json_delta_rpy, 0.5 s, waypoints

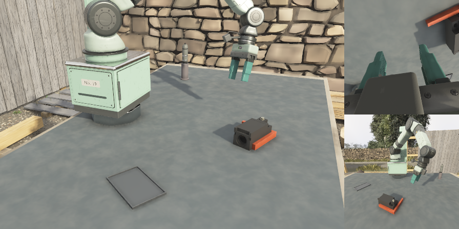R 441 189 155, -9 -31 -95, 80 -58 12, 58. Camera 638 -919 476, -36 84 -40, 92 39 -1

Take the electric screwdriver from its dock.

{"arm": {"position": {"x": -139.8, "y": 146.7, "z": 40.0}, "rotation": {"roll": 6.4, "pitch": -4.5, "yaw": -14.5}}}
